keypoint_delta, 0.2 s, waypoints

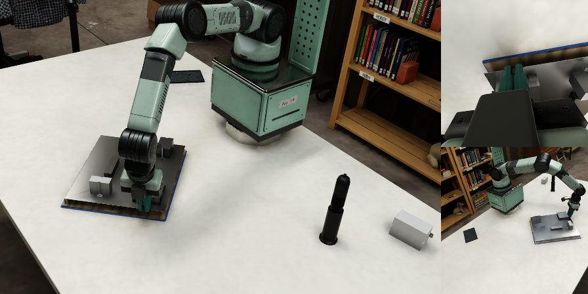R -136 888 1003, 3 98 21, -99 0 12, 6. Camera 1687, 4 57 82, 100 -7 0

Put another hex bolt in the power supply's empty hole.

R500501500515500498485500502
